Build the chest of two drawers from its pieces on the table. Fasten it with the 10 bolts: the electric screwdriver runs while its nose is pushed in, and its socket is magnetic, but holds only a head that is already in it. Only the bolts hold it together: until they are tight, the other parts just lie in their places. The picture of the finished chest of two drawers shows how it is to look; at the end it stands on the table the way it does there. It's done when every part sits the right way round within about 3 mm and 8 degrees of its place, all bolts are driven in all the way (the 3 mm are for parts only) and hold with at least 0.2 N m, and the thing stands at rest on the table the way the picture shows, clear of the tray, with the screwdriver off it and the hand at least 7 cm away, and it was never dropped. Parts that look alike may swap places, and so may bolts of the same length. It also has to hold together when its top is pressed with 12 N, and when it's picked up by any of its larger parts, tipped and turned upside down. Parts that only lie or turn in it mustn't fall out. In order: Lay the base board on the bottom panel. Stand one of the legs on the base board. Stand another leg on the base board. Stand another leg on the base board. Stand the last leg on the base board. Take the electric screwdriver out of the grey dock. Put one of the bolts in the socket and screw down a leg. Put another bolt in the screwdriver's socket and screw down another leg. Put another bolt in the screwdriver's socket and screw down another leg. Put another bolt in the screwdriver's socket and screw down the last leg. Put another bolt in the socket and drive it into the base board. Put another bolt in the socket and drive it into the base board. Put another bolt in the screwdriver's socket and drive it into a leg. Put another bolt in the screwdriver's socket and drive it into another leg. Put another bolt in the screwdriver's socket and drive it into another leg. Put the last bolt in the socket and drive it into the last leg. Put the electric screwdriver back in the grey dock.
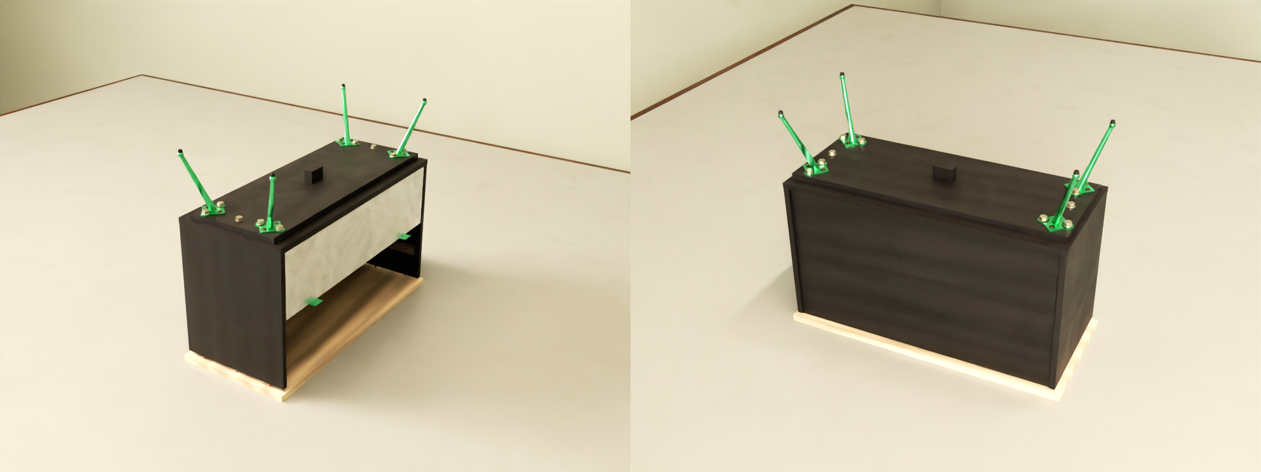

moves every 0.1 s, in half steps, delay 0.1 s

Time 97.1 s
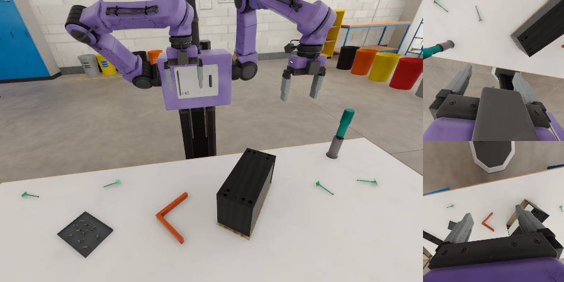C534 R476561418501600501599499514094e395511438 L570568405501600501401501485094e536495478

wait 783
R500498500 L500498500
R500488500e500488500 L500488500e500488500
R500472500e500472500 L500472500e500472500
R500454500e500454500 L500454500e500452500
R501438502e500436500 L500438500e500436500
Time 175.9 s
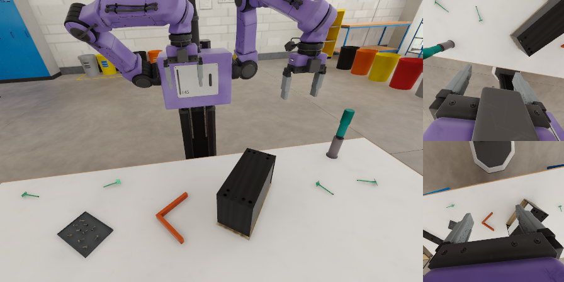C534 R476559418501600501599499514094e395510438 L570566404501600501401501485094e536494478

R501426502e500424500 L500426500e500424500
R500418500e499416498 L500416500e500414500
R500414500e499410496 L500414500e499408498
R500416500e498410494 L500416500e499404496
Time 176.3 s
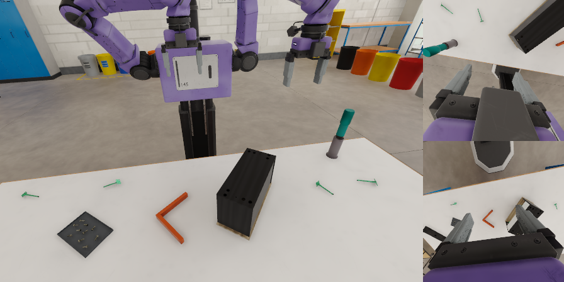C534 R476547418500600501599499514094e395500439 L570555404501600501401501485094e536484479

R500424500e497412491 L500426500e498406494
R498438501e495422487 L500438500e498412494
R500456500e495438485 L500456500e497426492
Re495458485 Le497446492
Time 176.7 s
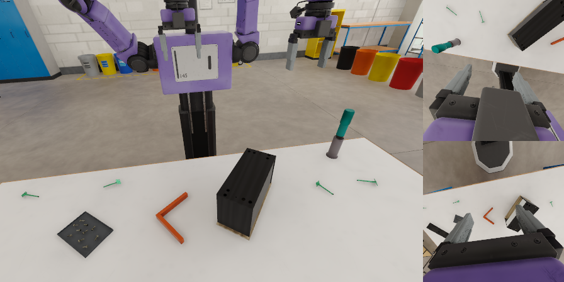C534 R476536418500600501599499514094e396489440 L570543404501600500401501485094e536474479

R500490500 L500490500
hold
hold
hold
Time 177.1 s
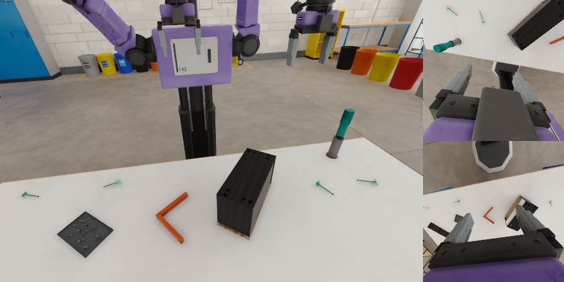C534 R476534418501600501599499514094e395484438 L570541404501600501401501485094e536468478

hold
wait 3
R498500501 L497500499 B500500494
R490500502500504500500 L488500490500504500500 B500500482
R475500501500508500500 L470498477500508500500 B500500466
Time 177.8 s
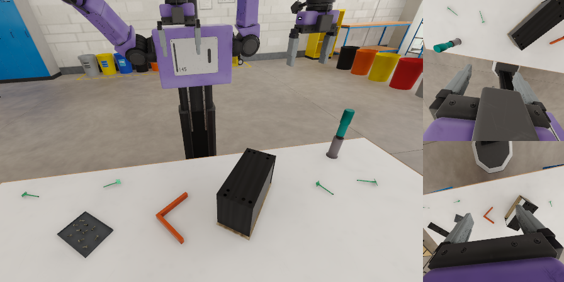C534 R476534418500600501599499513094e393484440 L570541404501600501401501486094e535468477

R458500500500512500500 L450498461500512500500 B500500451
R446500503500516500500 L432498454500516500500 B500500439
R445498507500516500500 L429498456500516500500 B500500430
R453498512500514500500 L435500466500514500500 B500500425
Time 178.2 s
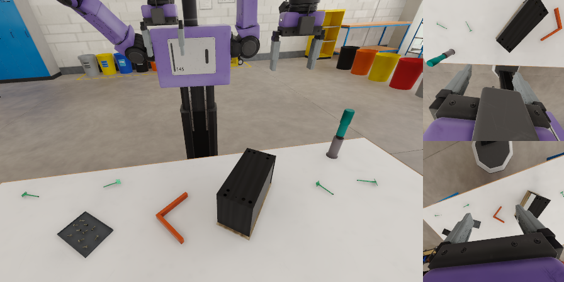C534 R460534420500600500600500496094e382484452 L550541389501600501400501504094e531468468

R467498514500510500500 L449498478500512500500 B500500423
R481498511500508500500 L468500488 B500500425
L486498497 B500500430
R504500499500500500500 L505500502498500501500 B500500439
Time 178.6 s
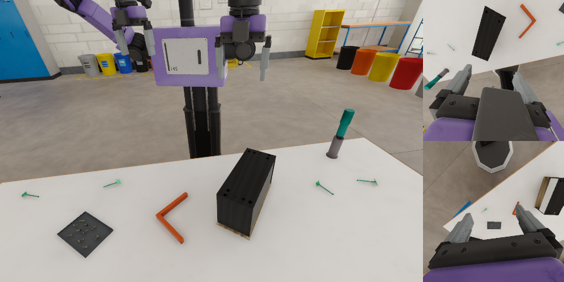C534 R436534428501600500595499468094e368486478 L513541374501600501405501532094e518470455

R516500492500494500500 L525500506498494501500 B500500450
R526500484500490500500 L548500508498490501500 B500500464
R537498478501488502500 L565500509500486500500 B500500479
R546500473501484502500 L579500512500484500500 B503500493
